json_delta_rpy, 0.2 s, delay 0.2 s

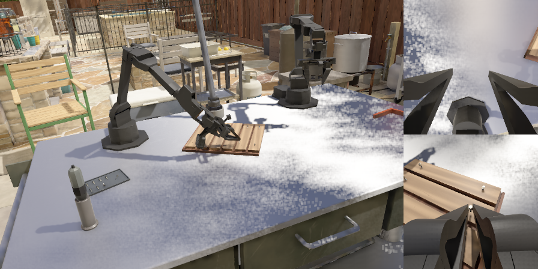R 393 -67 49, 13 73 -67, 99 -14 4, 6. L 326 351 191, 8 -4 -100, -42 -91 0, 54. Camera 1384 -551 574, -86 29 -41, 35 93 -8

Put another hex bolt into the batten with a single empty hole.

{"right": {"rotation": {"roll": 0.0, "pitch": 0.1, "yaw": -0.1}, "grip": 0.02}}
